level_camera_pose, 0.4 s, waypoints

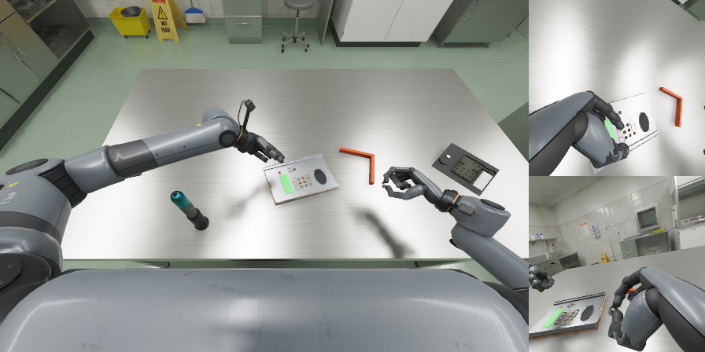R 369 545 284, -82 56 13, 2 -19 98, 0, tips 17 36 108, 25 56 109, 6 45 63, -14 43 56. L 47 521 368, 81 36 -46, -3 -76 -65, 11, tips 17 -27 124, 25 -65 125, 6 -44 75, -13 -41 67. Base. Head 0 60. Camera 650, 0 87 50, 100 0 0
R592636321418556513502481598000t500500500i500500500m500500500r500500500 L512630342581536454497424435011t500500500i500500500m500500500r500500500 B500500500 E500500

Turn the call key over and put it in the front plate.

R563631329406532508501477597001t502506497i499494496m500500501 L504628340595516472503409460011m500500499 E499500
